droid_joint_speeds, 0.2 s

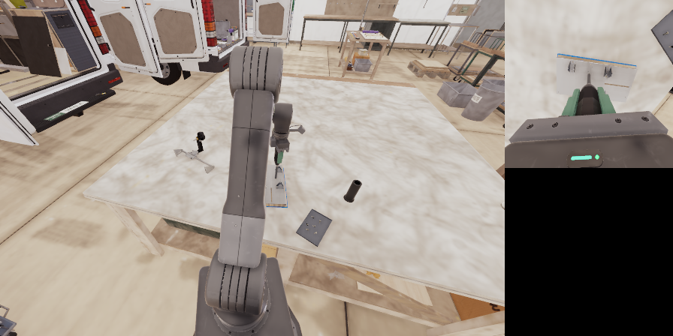R joints 16 45 75 0 60 -109, 575 -221 163, 0 -1 -100, -100 -6 0, 32. Torso joints 448. Base. Camera -85 -12 736, 72 -10 -68, -13 -99 0

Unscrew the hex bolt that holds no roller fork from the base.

[0.00, 0.00, -0.01, -0.01, 0.02, 2.19, 1.00, 0.000, 0.000, 0.000, 0.00]
